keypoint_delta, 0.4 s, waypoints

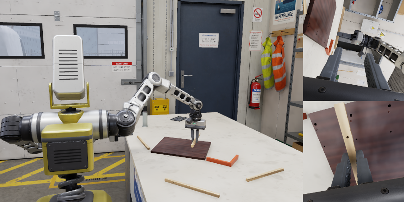R 248 463 1327, 0 100 0, -94 0 35, 11. L -117 402 1327, 98 1 22, 1 -100 1, 40. Base. Camera 1301, 0 17 98, 100 0 0

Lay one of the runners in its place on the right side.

R500515511489500505511500497 L500500500
